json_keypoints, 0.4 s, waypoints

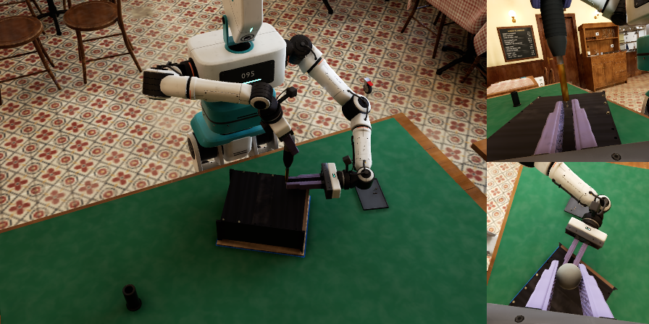R 451 30 1096, 0 41 -91, 100 1 0, 33. L 454 31 925, -33 -94 -4, -94 33 0, 15. Base. Camera 1446 -502 2160, -66 24 -71, 36 93 -2
{"right": {"points": [451.0, -20.0, 1204.9, 423.8, 29.5, 1095.7, 477.2, 30.0, 1095.7]}, "left": {"points": [493.4, 144.4, 929.1, 437.2, 37.0, 924.5, 469.8, 25.5, 924.7]}, "base": [0.0, 0.0, 0.000]}

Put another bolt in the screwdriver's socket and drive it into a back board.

{"right": {"points": [450.9, -20.1, 1209.0, 440.1, 29.7, 1099.8, 460.9, 29.9, 1099.8]}, "left": {"points": [497.7, 158.5, 929.4, 441.4, 51.2, 924.6, 474.0, 39.7, 924.5]}, "base": [-0.1, 0.0, 0.000]}
